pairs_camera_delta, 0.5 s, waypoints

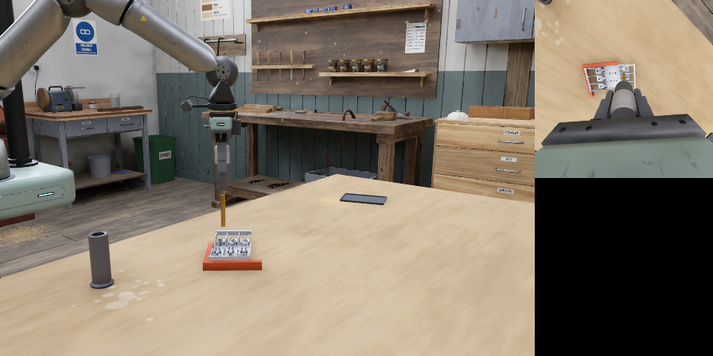R -109 -30 1161, -1 98 20, -2 -20 98, 36. Base. Camera 430, 0 -98 -22

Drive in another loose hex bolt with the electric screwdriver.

position x=-1 y=+0 z=-3 rotation rx=+0.6 ry=-0.1 rz=+0.0 grip=-10 | base forward=+0 left=+0 turn_left=+0.0
